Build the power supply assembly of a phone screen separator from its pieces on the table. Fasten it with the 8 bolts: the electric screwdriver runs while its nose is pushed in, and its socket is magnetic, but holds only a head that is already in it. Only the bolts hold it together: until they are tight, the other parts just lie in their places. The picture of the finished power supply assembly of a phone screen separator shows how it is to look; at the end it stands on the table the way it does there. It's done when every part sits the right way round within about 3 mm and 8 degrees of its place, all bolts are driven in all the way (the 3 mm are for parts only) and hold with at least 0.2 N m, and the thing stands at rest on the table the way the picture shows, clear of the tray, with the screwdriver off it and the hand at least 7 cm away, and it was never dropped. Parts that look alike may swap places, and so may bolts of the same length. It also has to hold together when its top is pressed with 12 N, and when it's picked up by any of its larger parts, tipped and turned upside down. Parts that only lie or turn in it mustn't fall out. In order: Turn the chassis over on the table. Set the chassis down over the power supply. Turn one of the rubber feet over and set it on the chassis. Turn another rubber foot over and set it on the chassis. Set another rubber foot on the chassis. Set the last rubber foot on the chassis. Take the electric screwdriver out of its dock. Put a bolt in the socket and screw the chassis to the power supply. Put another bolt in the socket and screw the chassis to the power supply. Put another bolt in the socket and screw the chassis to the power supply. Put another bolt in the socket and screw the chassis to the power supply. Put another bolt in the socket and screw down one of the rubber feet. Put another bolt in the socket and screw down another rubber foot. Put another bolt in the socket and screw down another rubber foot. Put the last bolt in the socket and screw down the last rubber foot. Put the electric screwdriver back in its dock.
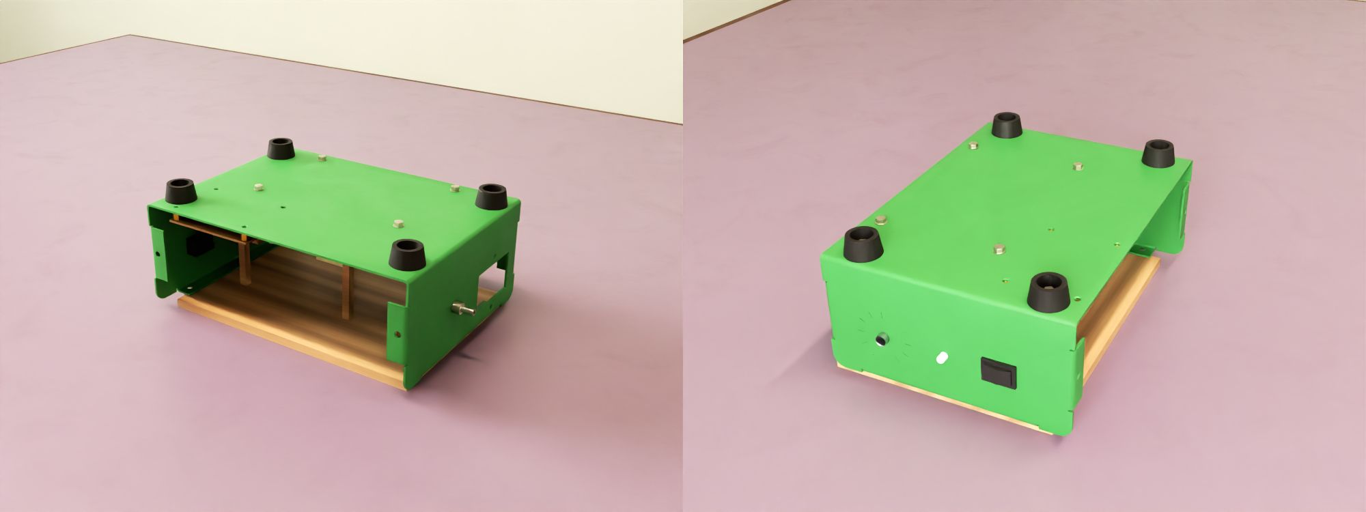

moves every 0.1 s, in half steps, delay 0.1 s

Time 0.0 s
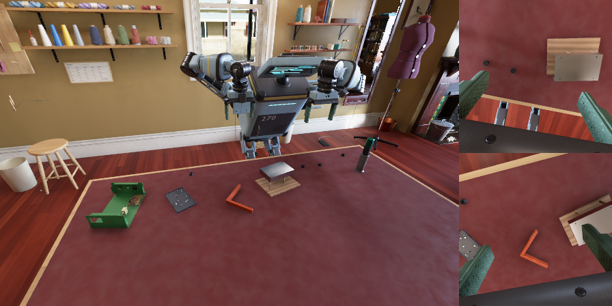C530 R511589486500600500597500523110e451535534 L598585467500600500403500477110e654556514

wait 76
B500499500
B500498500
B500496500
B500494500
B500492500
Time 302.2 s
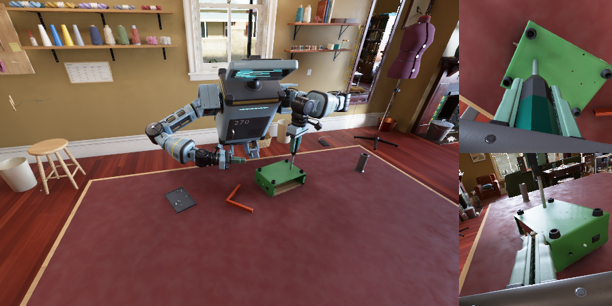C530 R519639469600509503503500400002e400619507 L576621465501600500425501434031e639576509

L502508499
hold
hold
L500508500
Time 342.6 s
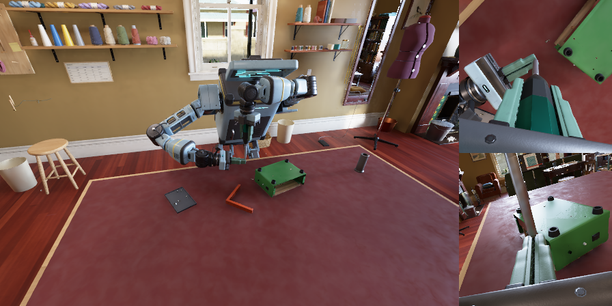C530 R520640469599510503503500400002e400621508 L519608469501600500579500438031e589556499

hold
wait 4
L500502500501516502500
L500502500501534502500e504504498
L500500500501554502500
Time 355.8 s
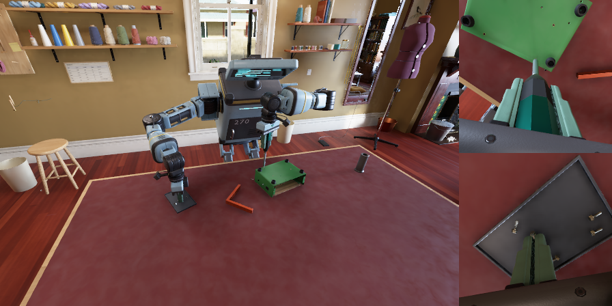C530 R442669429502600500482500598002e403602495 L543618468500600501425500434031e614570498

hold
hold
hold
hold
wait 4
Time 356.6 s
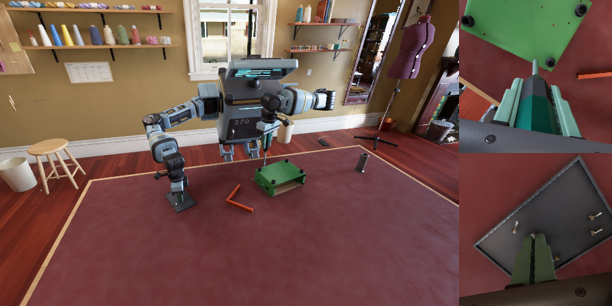C530 R442669429502600500482500598002e403602495 L543618468500600501425500434031e614570498

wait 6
L501502497
hold
L502498499
L503496501499500498500
hold
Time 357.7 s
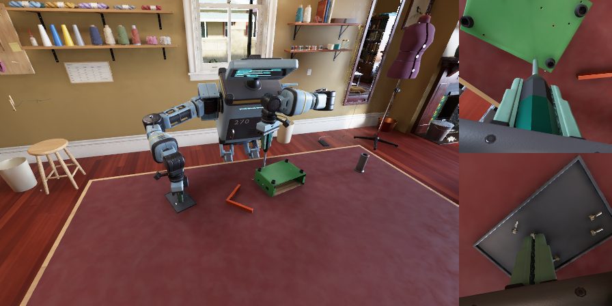C530 R442669429502600500482500598002e403602495 L543618468500600501425501434031e614570498

L499498503
L497498504
L496498502
L495498498
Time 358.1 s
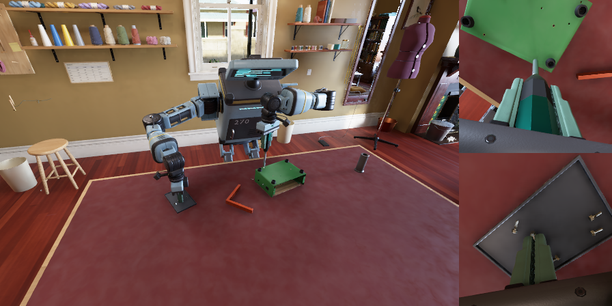C530 R442669429502600500482500598002e403602495 L543618468501600500425500434031e613570498

L498498496
L500498496
L503498496
L504498500
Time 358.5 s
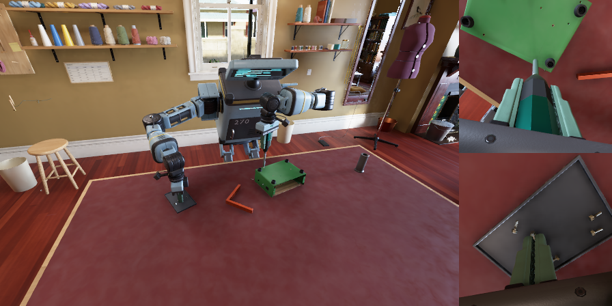C530 R442669429502600500482500598002e403602495 L542618468501600501425501434031e613570497

hold
hold
L501500502
L499500503
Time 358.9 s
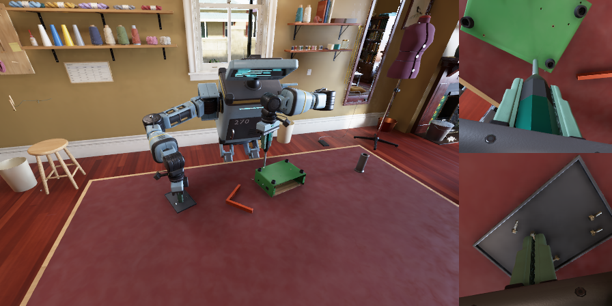C530 R442669429502600500482500598002e403602495 L543618468500600501425501434031e613570498

L498500501
hold
L500500500
hold
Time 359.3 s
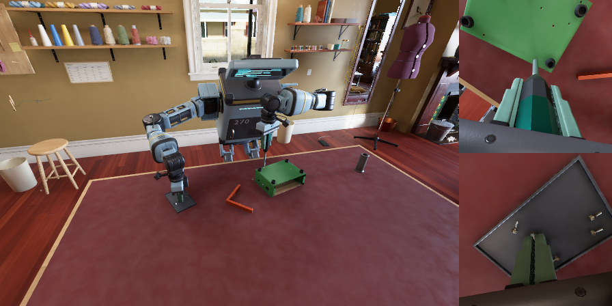C530 R442669429502600500482500598002e403602495 L543618468501600501425501434031e613570498

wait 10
L500500500
L500504500
L502506499
L502504499
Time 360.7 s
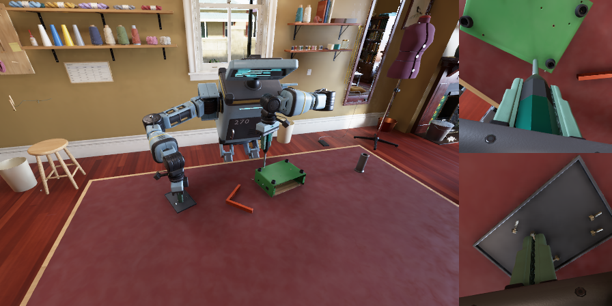C530 R442669429502600500482500598002e403602495 L543619468501600501425501434031e613571497

L502504499
L500506500
L500498500
hold
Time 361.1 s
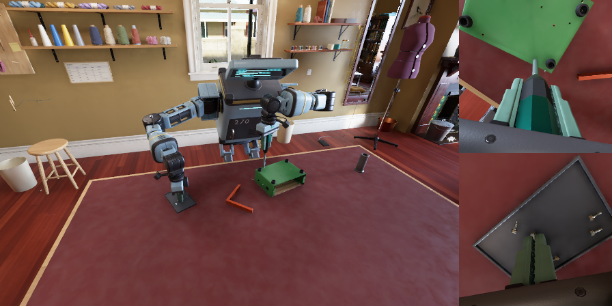C530 R442669429502600500482500598002e403602495 L543619468501600501425501434031e613571497

hold
hold
hold
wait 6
L502500499
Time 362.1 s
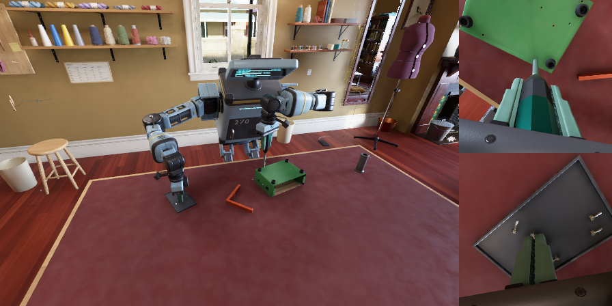C530 R442669429502600500482500598002e403602495 L543619468501600501425501434031e613571497

L502504499
L502510499
L502512499
hold
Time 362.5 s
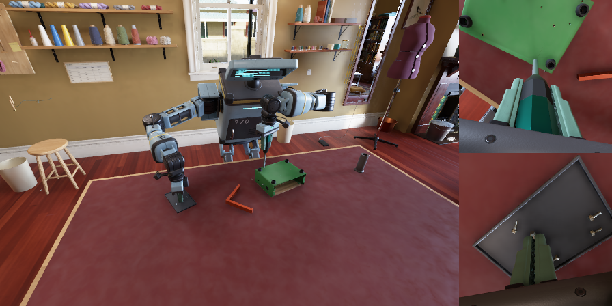C530 R442669429502600500482500598002e403602495 L543620468500600501425501434031e614572497

hold
hold
hold
hold
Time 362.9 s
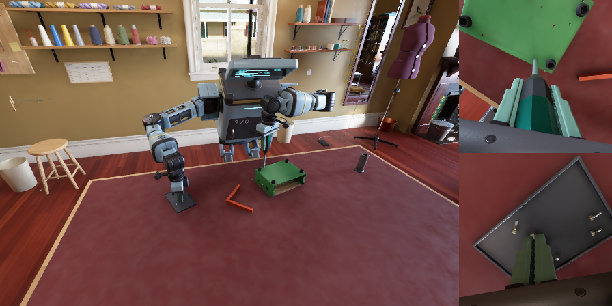C530 R442669429502600500482500598002e403602495 L543620468500600501425501434031e614572497

Le501516497
R500498500 L500508500
R500490500
R502478499
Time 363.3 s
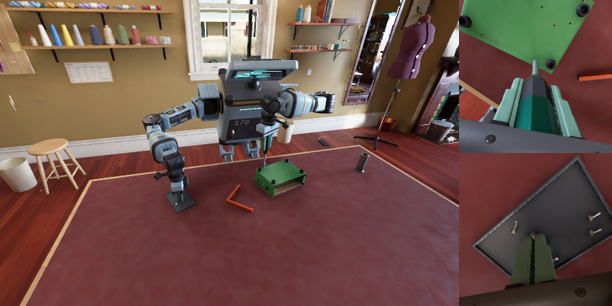C530 R442668429502600500482500598002e403602495 L543620468500600501425501434031e614574497

R506468503501494497500
R516460507501484493500 L502508499
R531464515498466483500
R546474525494448473500e486486519
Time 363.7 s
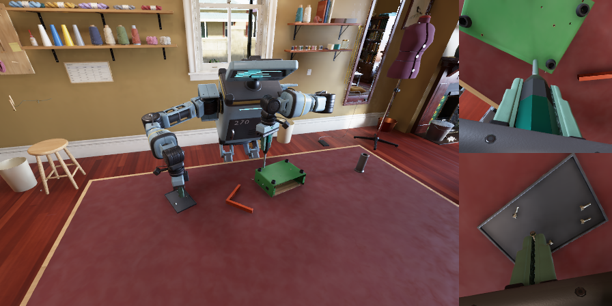C530 R445661431506600500473501596002e402600496 L543620468500600501425501434031e614574497

R560482531491436466500
R570484532487430464500
R574488535480428463500 L502510499
R573486533473428460500
